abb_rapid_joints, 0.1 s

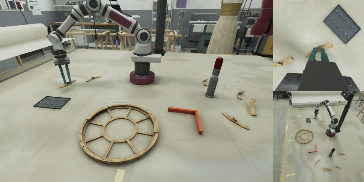R joints 71 52 79 -1 66 -140, 208 -419 56, 20 17 -96, 64 -76 0, 17. Camera 882 136 418, -85 -17 -49, -19 98 -1
MoveAbsJ [70.9,52.1,78.7,-0.5,65.8,-139.6], vmax, fine, tool0;
g_MoveTo 16.6;

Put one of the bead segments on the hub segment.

MoveAbsJ [65.7,47.0,84.5,-0.9,63.5,-130.0], vmax, fine, tool0;
g_MoveTo 0.3;
